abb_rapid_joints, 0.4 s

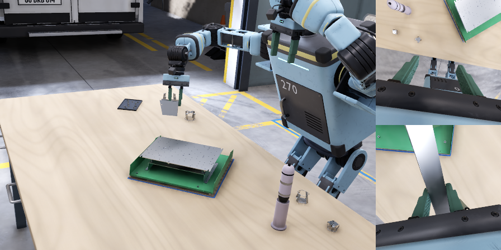R joints 109 77 -93 113 -86 67 -28, 454 -356 917, 14 26 -95, 89 -46 1, 30. L joints 141 35 -67 111 128 -113 88, 337 142 1239, 0 -2 -100, -1 -100 2, 76. Torso joints 429. Base. Camera 1233 1178 1546, -45 -81 -39, -89 46 6
T_ROB_R: MoveAbsJ [109.4,77.0,-93.1,113.4,-86.3,67.3,-27.6], vmax, fine, tool0;
T_ROB_R: g_MoveTo 30.2;
T_ROB_L: MoveAbsJ [140.8,34.8,-66.9,111.0,127.5,-113.2,88.5], vmax, fine, tool0;
T_ROB_L: g_MoveTo 75.6;
Set_torso [429.4];
Set_base [0.0,0.0,0.0];

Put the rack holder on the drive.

T_ROB_R: MoveAbsJ [118.8,73.3,-96.9,122.0,-84.0,61.0,-47.4], vmax, fine, tool0;
T_ROB_R: g_MoveTo 20.5;
T_ROB_L: MoveAbsJ [137.1,36.4,-71.0,113.0,122.8,-96.1,79.1], vmax, fine, tool0;
T_ROB_L: g_MoveTo 17.8;
Set_torso [425.8];
Set_base [-0.2,-0.2,0.0];
